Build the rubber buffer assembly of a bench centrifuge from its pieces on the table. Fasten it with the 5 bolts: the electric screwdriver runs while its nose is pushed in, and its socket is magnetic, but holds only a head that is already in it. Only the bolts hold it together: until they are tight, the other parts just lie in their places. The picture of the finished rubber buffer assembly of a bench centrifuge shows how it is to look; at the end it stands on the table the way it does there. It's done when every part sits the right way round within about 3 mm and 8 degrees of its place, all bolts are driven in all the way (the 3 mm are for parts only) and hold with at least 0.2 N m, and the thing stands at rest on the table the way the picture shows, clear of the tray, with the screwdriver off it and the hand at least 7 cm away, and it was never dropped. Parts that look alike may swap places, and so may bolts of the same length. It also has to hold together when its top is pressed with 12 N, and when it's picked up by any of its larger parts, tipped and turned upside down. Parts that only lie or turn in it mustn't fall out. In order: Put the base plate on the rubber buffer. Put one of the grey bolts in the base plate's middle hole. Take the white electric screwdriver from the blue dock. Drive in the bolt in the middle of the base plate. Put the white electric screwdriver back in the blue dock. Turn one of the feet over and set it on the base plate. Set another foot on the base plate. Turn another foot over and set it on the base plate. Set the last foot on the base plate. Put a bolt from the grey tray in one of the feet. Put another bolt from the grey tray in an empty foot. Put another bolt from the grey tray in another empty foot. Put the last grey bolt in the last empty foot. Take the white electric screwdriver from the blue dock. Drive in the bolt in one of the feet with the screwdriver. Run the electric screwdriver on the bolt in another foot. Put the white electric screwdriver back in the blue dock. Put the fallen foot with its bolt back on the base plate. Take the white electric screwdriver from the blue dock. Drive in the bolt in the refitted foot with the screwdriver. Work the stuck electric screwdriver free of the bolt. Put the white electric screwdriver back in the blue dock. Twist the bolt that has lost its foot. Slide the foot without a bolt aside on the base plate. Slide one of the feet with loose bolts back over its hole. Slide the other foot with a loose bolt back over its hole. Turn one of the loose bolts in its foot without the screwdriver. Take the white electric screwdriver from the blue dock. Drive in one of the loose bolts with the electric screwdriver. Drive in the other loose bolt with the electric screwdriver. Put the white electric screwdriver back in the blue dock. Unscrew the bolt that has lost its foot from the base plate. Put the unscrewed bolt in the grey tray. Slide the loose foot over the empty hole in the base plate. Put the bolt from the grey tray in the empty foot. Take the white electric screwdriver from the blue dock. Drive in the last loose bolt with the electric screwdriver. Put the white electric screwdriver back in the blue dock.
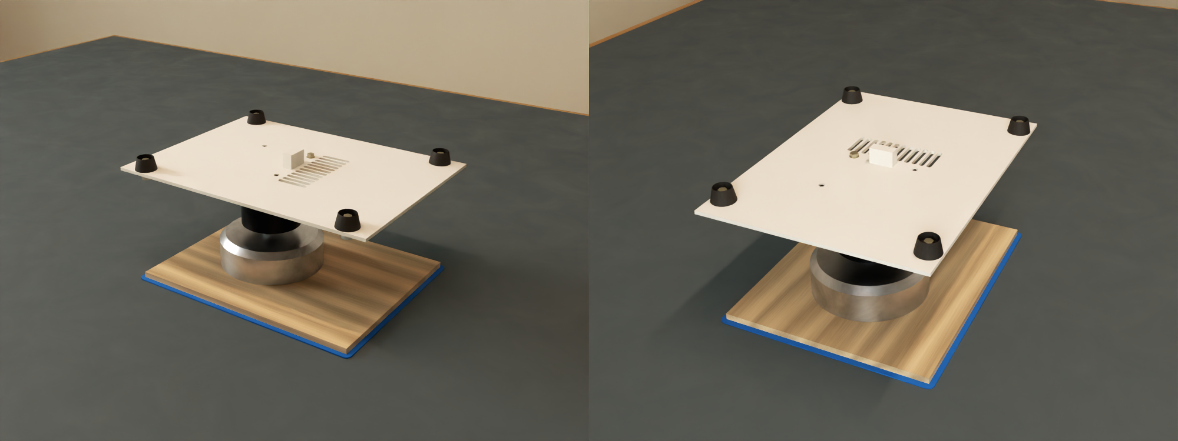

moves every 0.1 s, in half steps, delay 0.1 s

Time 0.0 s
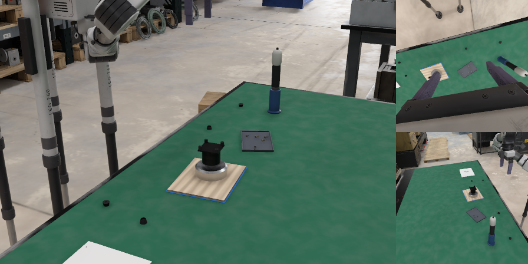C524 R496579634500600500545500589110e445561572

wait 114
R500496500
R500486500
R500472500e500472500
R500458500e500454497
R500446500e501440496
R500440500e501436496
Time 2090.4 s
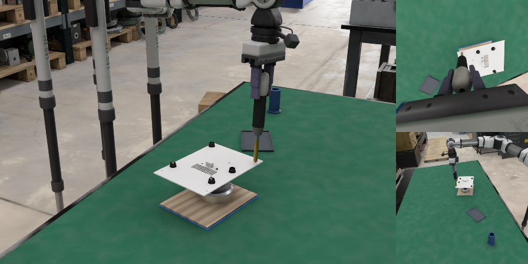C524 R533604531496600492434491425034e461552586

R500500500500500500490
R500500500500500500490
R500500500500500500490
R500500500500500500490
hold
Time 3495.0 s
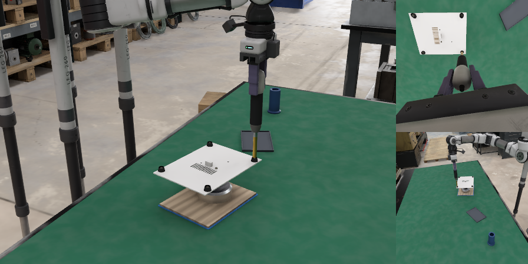C524 R531600531500600500545500589034e442555540

hold
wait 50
R498498499
R498500499
hold
hold
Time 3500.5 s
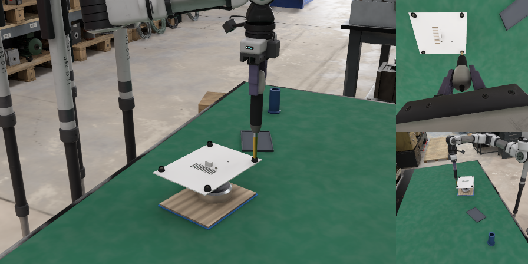C524 R531600530500600500545500589034e442555540

hold
hold
R500500500
hold
hold
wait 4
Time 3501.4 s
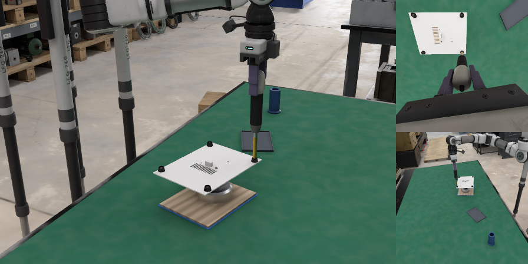C524 R531600530500600500545500589034e442555540

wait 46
R501500498
R501502498
R500502500
R500504500
R500506500
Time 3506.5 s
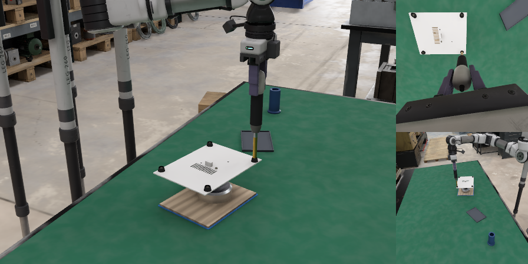C524 R531600530500600500545500589034e442555540

R500506500
hold
hold
R500504500
hold
R500506500
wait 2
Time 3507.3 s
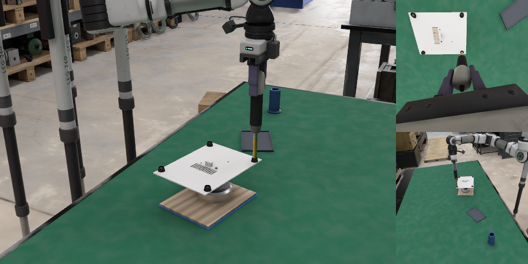C524 R531601530500600500545500589034e442555540

hold
hold
hold
hold
hold
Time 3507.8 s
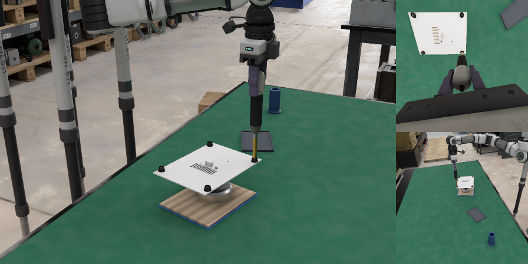C524 R531601530500600500545500589034e442555540

hold
R500506500
R501506498
hold
R503506500
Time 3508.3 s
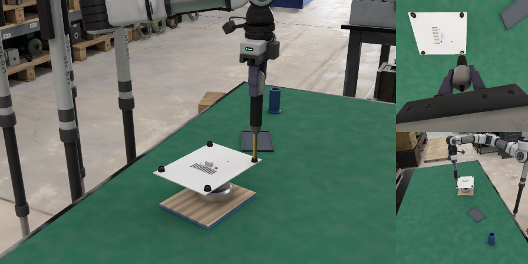C524 R531601530500600500545500589034e442555540

hold
R500508500
hold
hold
hold
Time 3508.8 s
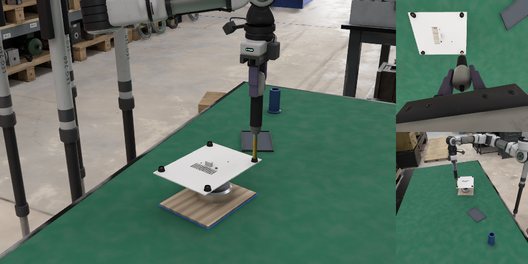C524 R531601530500600500545500589034e442555540

R500508500
hold
R500508500
R500508500
hold
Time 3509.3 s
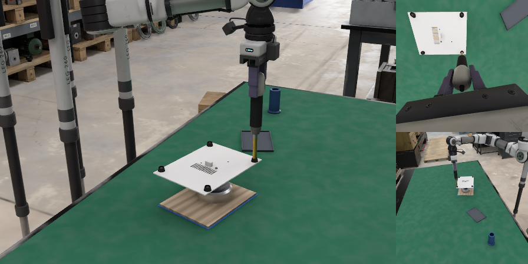C524 R531601530500600500545500589034e442556540

hold
hold
R501508498
hold
hold
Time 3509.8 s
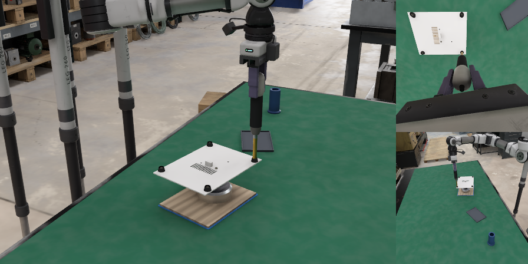C524 R531602530500600500545500589034e442556540

R500508500
hold
R500508500
hold
hold
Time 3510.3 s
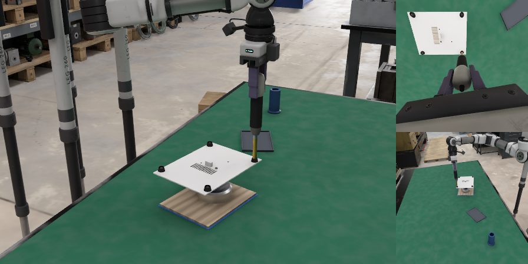C524 R531602530500600500545500589034e442556540

R500508500
hold
R500510500
hold
R501510498
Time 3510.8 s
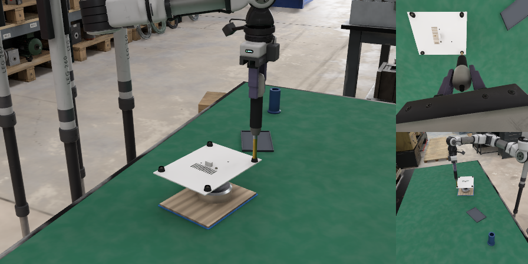C524 R531602530500600500545500589034e442556540

hold
R502510501
hold
hold
hold
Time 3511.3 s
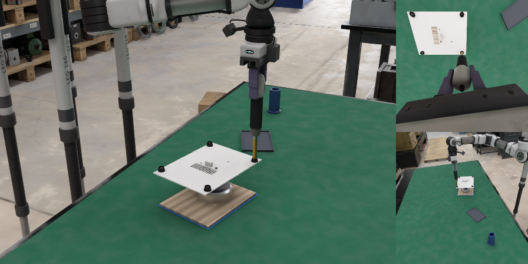C524 R531602530500600499544501590034e442556540

hold
hold
hold
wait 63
R500508500
R498504499
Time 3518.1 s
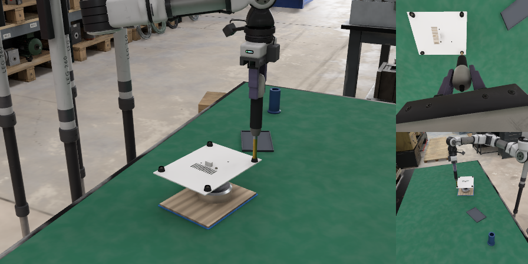C524 R531602530500600499545501589034e442556540

R498502499
R500500500
R500500500
R501498498
R501498498
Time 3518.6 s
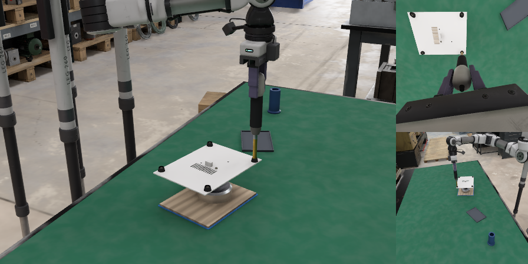C524 R531601530500600500545500589034e442556540

R501496498
R500494500
R500492500
R500490500
R500488500
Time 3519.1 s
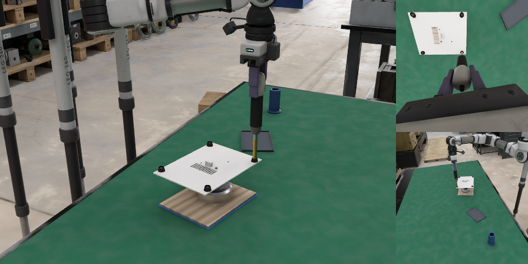C524 R531601530500600500545500589034e442555540

R502490501
R500492503
R499490502
R499488502
R500488500
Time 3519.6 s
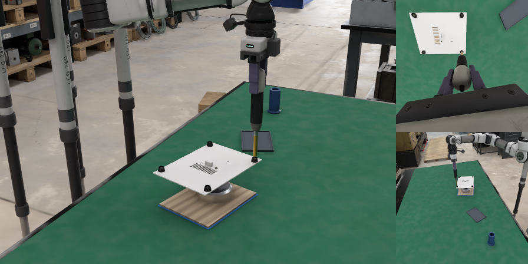C524 R531598530500600500545500589034e442554540

hold
hold
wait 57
R500496500
R500494500
R498490499
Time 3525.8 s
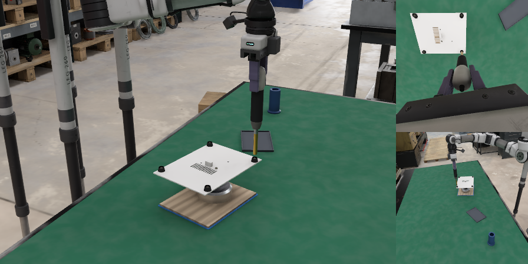C524 R532598530500600500545500589034e443554540

R495484496
R484476491
R470472487
R447472477
R427476470
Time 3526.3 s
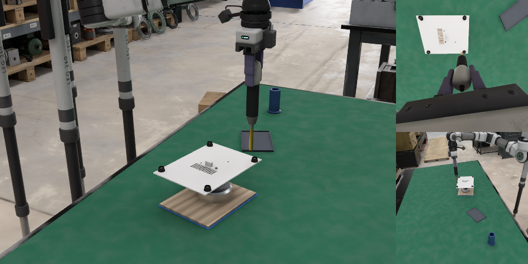C524 R526593528500600499545500589034e438552541

R418484463
R423492467
R442498471
R463500479
R481500488
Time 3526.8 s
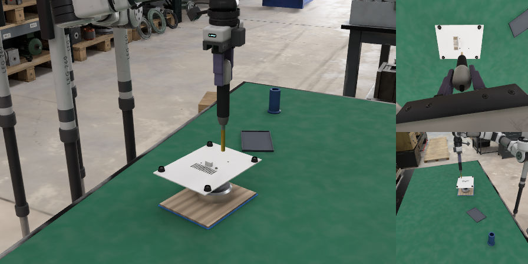C524 R510591520500600500545500589034e424552542

R494498495
hold
hold
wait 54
R499502502
R496512502
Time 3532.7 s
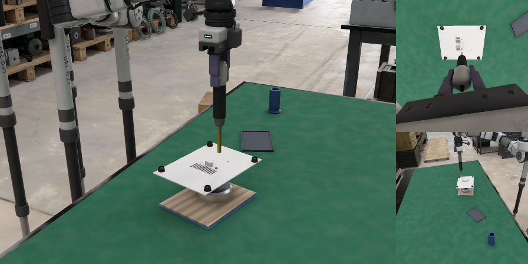C524 R509591519500600500545500589034e423552542

R495524504
R493532502
R494532505
R495530504
R498522503
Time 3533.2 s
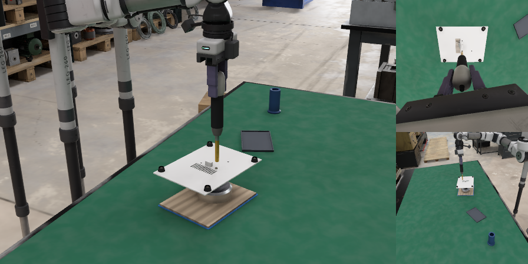C524 R507599520500600500545500589034e421556542

R499514504
R500506503
hold
R500498500
hold
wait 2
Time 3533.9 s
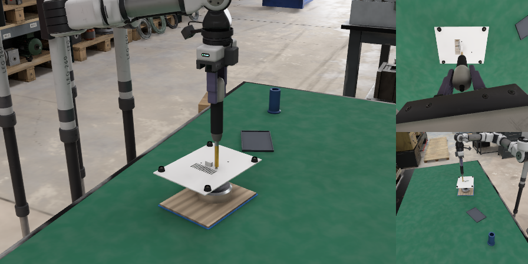C524 R507601520500600500545500589034e421557542

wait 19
R497498500
hold
hold
R500498500
hold
hold
hold
hold
hold
hold
hold
hold
hold
hold
hold
hold
R498498499
hold
hold
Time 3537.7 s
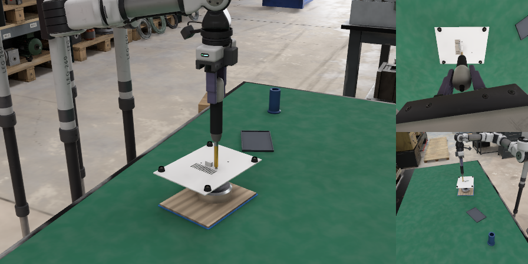C524 R507601520500600500545500589034e420557542

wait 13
R500500500
hold
R501500498
hold
hold
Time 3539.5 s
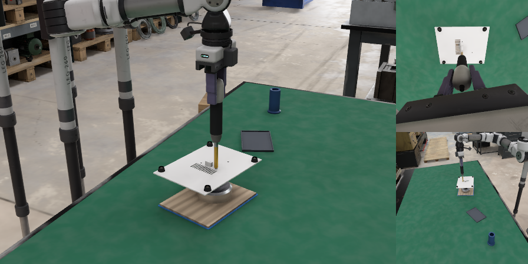C524 R507602520500600500545500589034e420557542

hold
hold
hold
hold
hold
hold
hold
hold
hold
hold
hold
hold
hold
R499496502
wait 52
R500498500
R501500498
hold
hold
hold
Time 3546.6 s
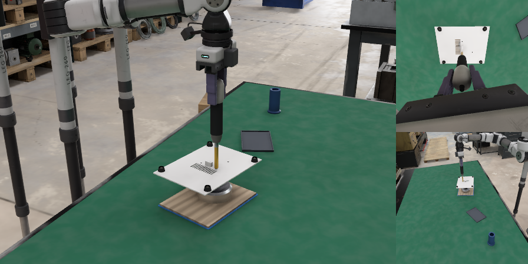C524 R507602520500600500545500589034e420557541

R499500502
hold
hold
R500498500
hold
hold
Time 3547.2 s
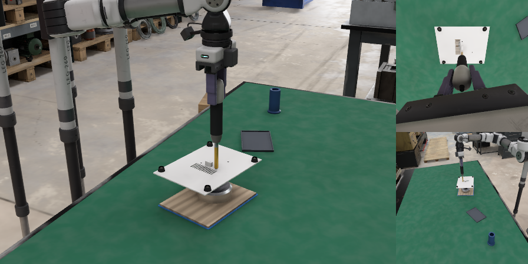C524 R507602520500600500545500589034e420558542

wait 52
R500498503
hold
R499500502
hold
hold
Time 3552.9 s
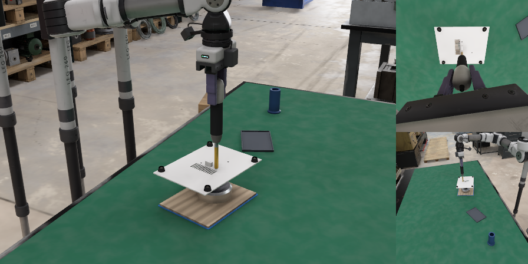C524 R507602520500600500545500589034e420558542

R500498500
hold
hold
hold
hold
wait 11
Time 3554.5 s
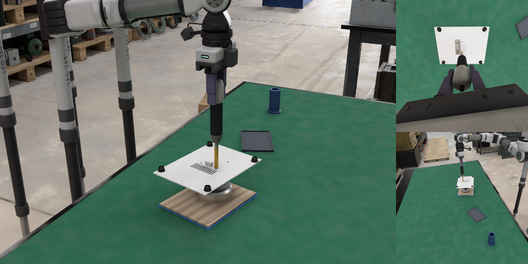C524 R507602520500600500545500589034e420558542

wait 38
R500500500
hold
hold
R499500502
R499502502
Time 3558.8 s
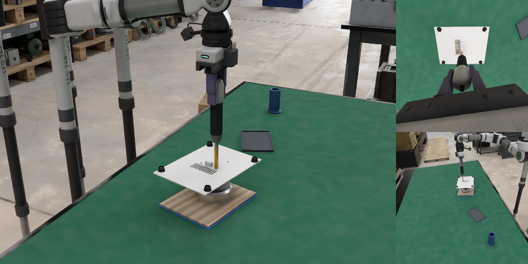C524 R507602520500600500545500589034e420558542

hold
R500502500
R500498500500500500500
hold
hold
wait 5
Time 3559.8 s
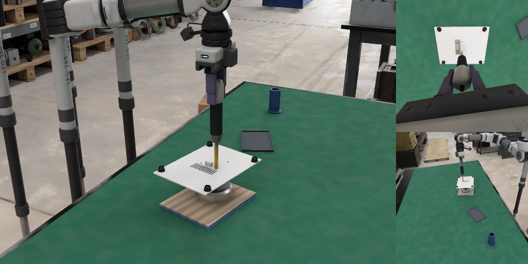C524 R507602521500600499545500589034e420558542

hold
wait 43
R500496500
R500496500500510500500
R500496500500524500500
R500498500500534500500
